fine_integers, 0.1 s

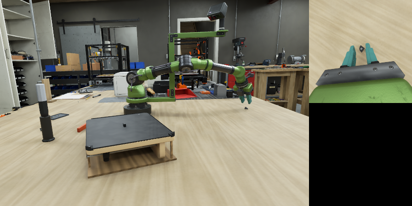R -32 669 54, -37 40 -84, 75 66 -1, 32. Camera 1141 149 301, -98 -4 -20, -3 100 -3
-3163,66888,5382,-10659,-23631,-3008,3161

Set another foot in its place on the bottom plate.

-3742,67587,3871,-10681,-23475,-3274,3161
